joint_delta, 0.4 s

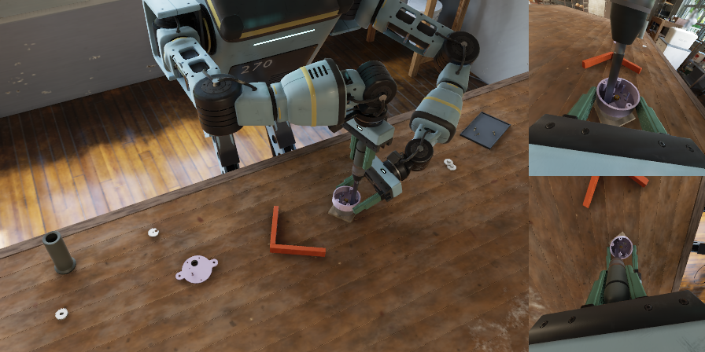R joints 124 8 -86 82 94 -94 -25, 511 23 955, 0 3 -100, -98 -17 0, 30. L joints 103 39 -107 93 -10 29 -108, 496 25 803, 0 -94 -34, -100 0 1, 68. Torso joints 372. Base. Camera 1136 -537 1727, -62 31 -72, 44 90 1

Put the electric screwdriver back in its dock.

R524498499494521493499470 L507504499509498495501494 T497
